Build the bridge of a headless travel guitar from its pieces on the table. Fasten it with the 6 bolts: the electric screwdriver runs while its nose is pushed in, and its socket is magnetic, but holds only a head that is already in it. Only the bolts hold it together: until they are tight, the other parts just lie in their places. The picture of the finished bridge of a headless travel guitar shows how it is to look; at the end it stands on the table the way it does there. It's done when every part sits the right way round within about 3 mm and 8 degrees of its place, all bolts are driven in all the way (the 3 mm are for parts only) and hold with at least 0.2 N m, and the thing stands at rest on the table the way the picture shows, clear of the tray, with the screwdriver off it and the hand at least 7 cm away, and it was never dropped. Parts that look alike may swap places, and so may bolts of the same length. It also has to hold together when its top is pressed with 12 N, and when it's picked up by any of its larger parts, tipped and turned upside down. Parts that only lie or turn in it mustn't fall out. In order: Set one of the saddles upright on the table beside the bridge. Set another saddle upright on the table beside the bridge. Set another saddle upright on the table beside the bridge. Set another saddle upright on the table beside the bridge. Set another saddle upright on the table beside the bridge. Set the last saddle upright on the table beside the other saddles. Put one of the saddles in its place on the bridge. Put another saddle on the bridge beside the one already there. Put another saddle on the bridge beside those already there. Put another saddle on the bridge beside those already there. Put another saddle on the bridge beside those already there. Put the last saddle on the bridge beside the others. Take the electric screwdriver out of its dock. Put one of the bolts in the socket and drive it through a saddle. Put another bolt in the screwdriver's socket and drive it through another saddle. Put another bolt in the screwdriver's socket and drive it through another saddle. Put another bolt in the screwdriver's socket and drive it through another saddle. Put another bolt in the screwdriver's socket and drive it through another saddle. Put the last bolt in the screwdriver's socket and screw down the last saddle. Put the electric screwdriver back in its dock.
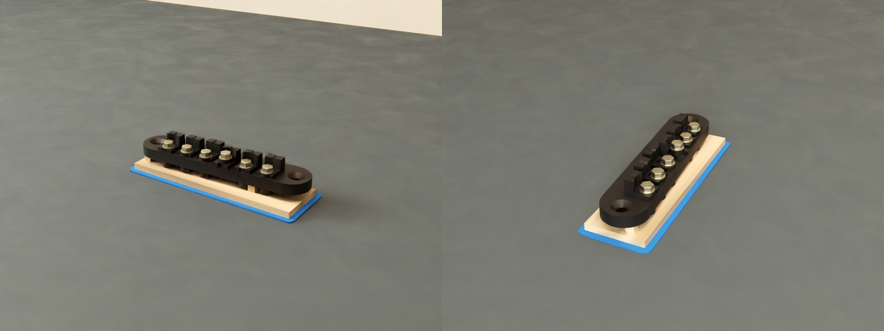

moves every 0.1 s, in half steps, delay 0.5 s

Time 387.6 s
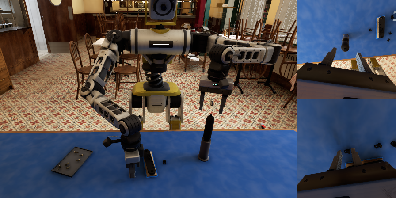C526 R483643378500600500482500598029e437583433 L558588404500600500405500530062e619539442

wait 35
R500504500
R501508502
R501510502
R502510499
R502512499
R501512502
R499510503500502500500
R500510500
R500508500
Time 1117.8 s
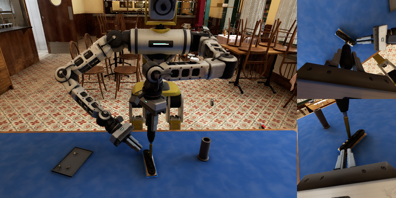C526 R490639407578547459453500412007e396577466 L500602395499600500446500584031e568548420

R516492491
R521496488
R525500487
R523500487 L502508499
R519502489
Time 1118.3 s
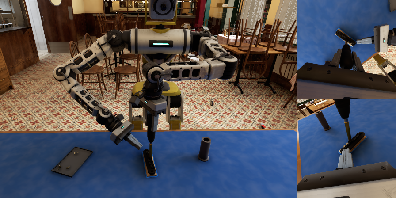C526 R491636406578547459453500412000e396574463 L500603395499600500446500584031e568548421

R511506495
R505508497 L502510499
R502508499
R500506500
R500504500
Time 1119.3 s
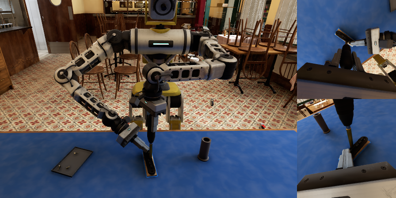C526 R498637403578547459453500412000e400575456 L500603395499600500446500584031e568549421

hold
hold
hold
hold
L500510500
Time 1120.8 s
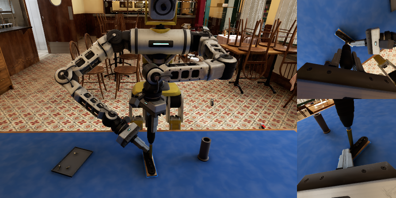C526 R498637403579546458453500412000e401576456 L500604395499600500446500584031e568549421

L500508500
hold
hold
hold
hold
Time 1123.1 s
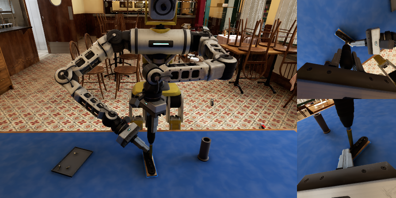C526 R498637403579546458453500412000e401576456 L500604395499600500446500584031e568549421

L500480500
L500486500
L500490500
hold
hold
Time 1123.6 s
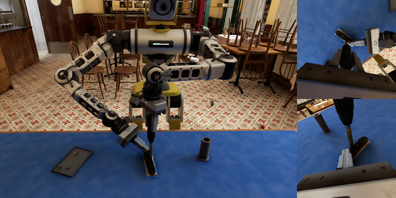C526 R498637403579546459453500412000e400576456 L500602395499600500446500584031e568549420

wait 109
L500498500
R495502503 L500494500
R491498504 L500490500
R484490509 L500482500
R478480510500502500500 L500474500
R470478507501510502500 L498470501
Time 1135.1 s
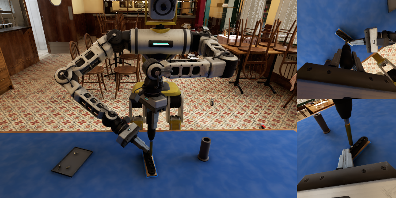C526 R498637403579546459453500412000e400576456 L501600395499600500446500584031e568547420

R464478503501518502500 L498470501
R454482497503532503500 L500470500
R447486491504544505513 L501470502
R440490488506552508500 L499470503
R432496487510556508500 L498472505
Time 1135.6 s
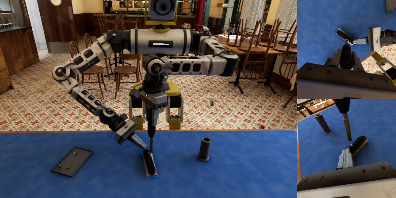C526 R494634404578547457452500412000e398573458 L501596395499600500446500584031e568545420

R428500482513556509500 L495476513
R425502481518554510500 L491480524
R423502480522554510500 L486486533
R418502480526552508500 L484490538
R415504482530550508500 L486494533
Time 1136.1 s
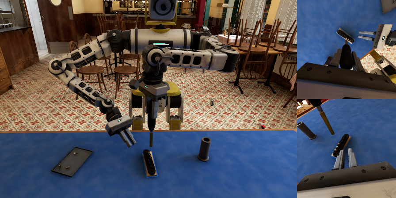C526 R480630403555552435423500436013e392566462 L500588396499600500446500584031e568542420

R411508479536548506500 L490496522
R412510476541542503500 L494498511
R413510478544538500500
R415514482547532496500
R417516483549528493500
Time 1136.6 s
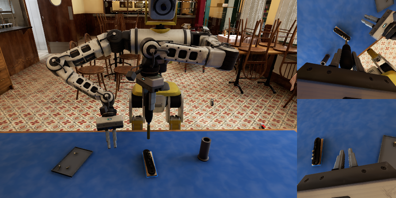C526 R459631398514570430402501481013e391563462 L497584403499600500446500584031e567540420

R423518485550522490500
R430522486548518489500 L502498499
R446524487542512490500
R461524492531508490500
R478518495517504494500
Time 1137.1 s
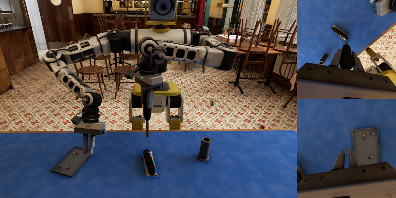C526 R435634392493592462401500517013e390556459 L496584405499600500446500584031e566540420

R489514501508502498500
R498508501
hold
hold
hold
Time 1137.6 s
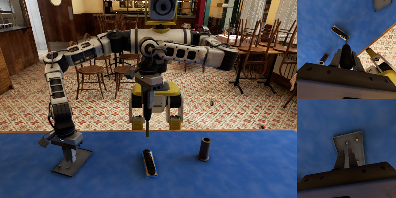C526 R420640388499600498405500530013e394556452 L497584405499600500446500584031e566540420

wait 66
R497504499
R497508497
R497510495
R499510494
R500510496
R499510498
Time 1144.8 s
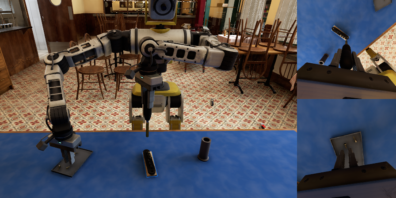C526 R419641388500600500405500530013e395557450 L496584405499600500446500584031e566540420

R500510500
R501508502
R500508500
R500508500
R500508500
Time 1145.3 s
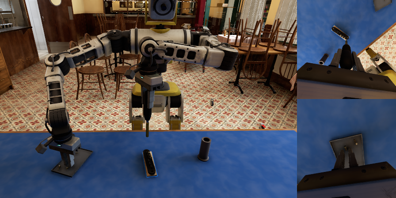C526 R419644387500600500405500530013e396559449 L497584405499600500446500584031e566540420

R500500500
hold
hold
R500500500
hold
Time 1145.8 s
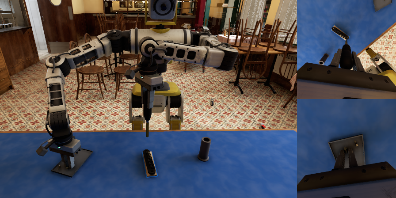C526 R418646387500600500405500530013e397560449 L497584405499600500446500584031e566540420

hold
R500500500500500500497
hold
hold
R500500500500502500497
hold
R500500500500500500497
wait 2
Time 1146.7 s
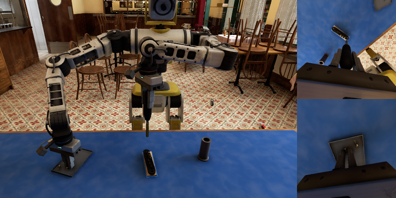C526 R419646387500600500405500530010e397560449 L497584405499600500446500584031e566540420

hold
hold
R500500500500500500507
hold
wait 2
R500500500500500500507
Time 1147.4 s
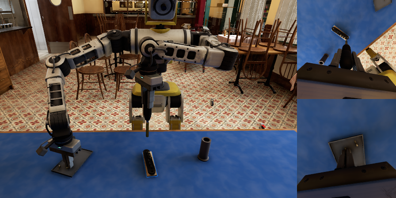C526 R419646387500600500405500531003e397560449 L497584405499600500446500584031e566540420

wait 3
R501500502500500500509
R500496500
R500490500
R502478499
R503470501496500500500
R511468504488498503509
R523470507479496507500
R538474511466494511500
R551478514455490512500
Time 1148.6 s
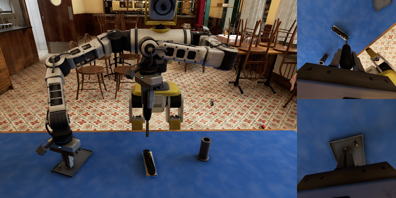C526 R419645387500600500405500531003e397559449 L496584405499600500446500584031e566540420

R558482517449486513500
R562484515448484511500
R565484516447482509500
R566486520448478506500
R569486521449474504500
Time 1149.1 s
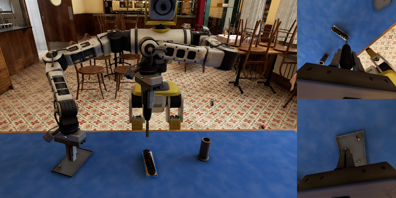C526 R423637389494599484404499528004e392555455 L497584405499600500446500584031e566540420

R570486518450470501500
R571486516452466500500
R571486516454462497500
R571488516458458495500
R570492514464456493500e507520506
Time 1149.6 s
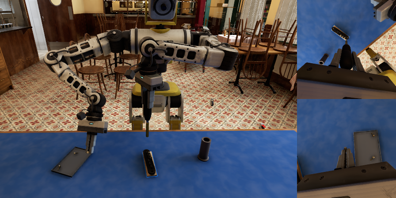C526 R440633394492579439401500512004e389559462 L497584405499600500446500584031e566540420

R571494516469454490500
R570494518471450489500
R568496519477448488500
R566496520482448489500
R564498519486446489500e513502472
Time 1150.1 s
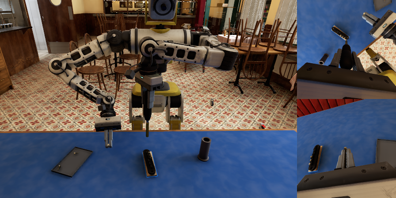C526 R459629399518546413402501480004e391567467 L497584405499600500446500584031e566540420

R561500518489446490500
R556504512492452493500
R552506507495460494500
R544504500498474496500
R534504493499486498500
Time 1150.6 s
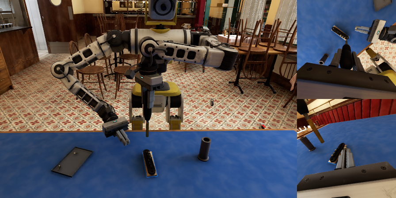C526 R478628403560521423421501438004e393571466 L496584405499600500446500584031e566540420

R524502491
R516500491
R509500496
R504500498
hold
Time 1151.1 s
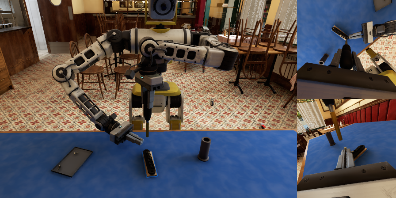C526 R493629406587512452451501413004e399572455 L497584405499600500446500584031e566540420

hold
hold
hold
hold
hold
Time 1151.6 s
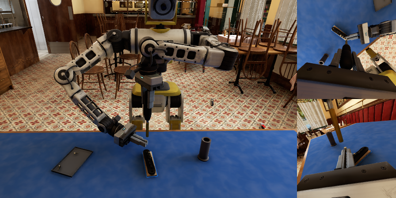C526 R497630404588512454453501412004e402573452 L496584405499600500446500584031e566540420

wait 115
L497504499
L494512496
L494516496
L494516496
L497512499
L500508500
L500506500
L500506500
L500504500
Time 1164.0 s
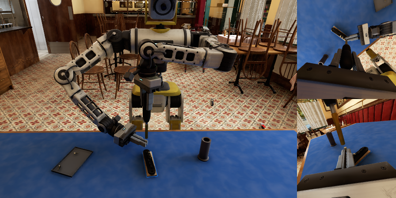C526 R497630404588512454453500412004e402573452 L496586405499600500446500584031e566541420

L500506500
L502508499
R500496500499500498509 L500508500
L500506500
L500506500
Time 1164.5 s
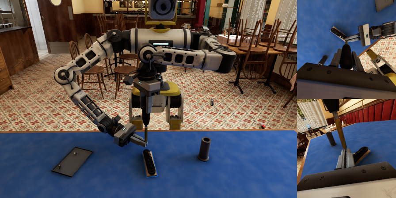C526 R496630404588512454453501412004e402573452 L495589404499600500446500584031e565543420

L498506501
L498508501
hold
hold
hold
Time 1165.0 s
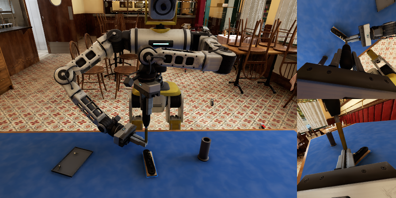C526 R496630404588512454453501412004e401573452 L495590404500600500446500584031e565543420

hold
hold
hold
hold
hold
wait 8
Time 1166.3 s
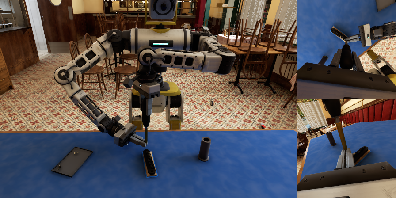C526 R496630404588512454453501412004e401573452 L495591404500600500446500584031e565544420

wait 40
R502498499500500500514
R502498499500500500505
R499502503500500500497
R497504503
R498504501500500500497
R498502501501500502497 L502494499
R500502500501500502497
L502490499
L504488498
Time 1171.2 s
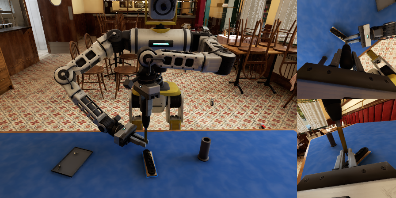C526 R497629404588511454453501412015e402573452 L495592404499600500446500584031e565544420

R499502503500500500509 L510488493
R497506503501500502500 L516492486
R496510502502500504509 L519502474
R496510500503500507500 L518510463
R495510498505500511497 L515518460
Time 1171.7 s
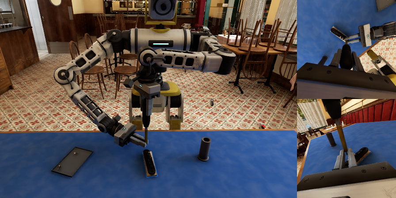C526 R497629404588511454453500412011e401573452 L495591404500600500446500584031e565544420

R490514498509500516500 L515522460
R488518499510500517500 L511522466
R488520497511500519500 L505522478
R489520496509498520500 L502520490
R489520496510498522500 L500518496
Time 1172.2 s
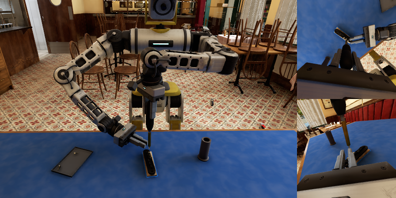C526 R496631404587515454453500412011e401573452 L499592398499600500446500584031e568544420

R489520496511500519500 L499514498
R489516496509500516500 L498508501
R491512500506500513500 L501502502
R493506499503500507500
R496504502502500504500
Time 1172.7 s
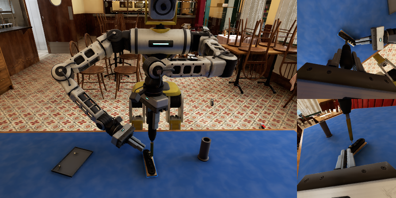C526 R493636403583534457454500411006e399570452 L501598391500600500446500584031e568547420

hold
hold
hold
hold
hold
